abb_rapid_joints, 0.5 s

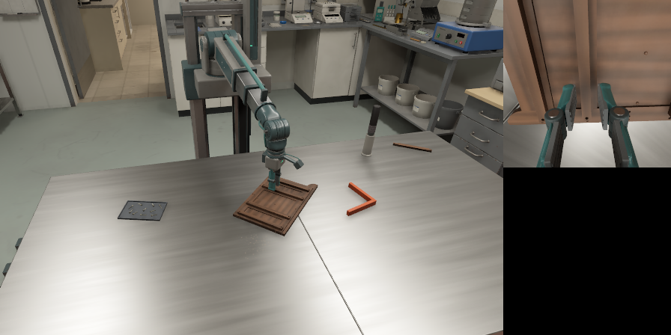R joints -8 76 86 87 0 -76 -39, 660 83 41, 0 0 -100, 72 -69 0, 24. Torso joints 689. Base. Camera 1616 -243 773, -81 20 -55, 24 97 0
MoveAbsJ [-7.8,76.2,86.5,87.0,-0.1,-76.0,-38.6], vmax, fine, tool0;
g_MoveTo 24.2;
Set_torso [689.3];
Set_base [0.0,0.0,0.0];

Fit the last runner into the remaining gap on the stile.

MoveAbsJ [-14.3,84.5,100.5,101.0,-0.2,-84.2,-33.0], vmax, fine, tool0;
g_MoveTo 30.2;
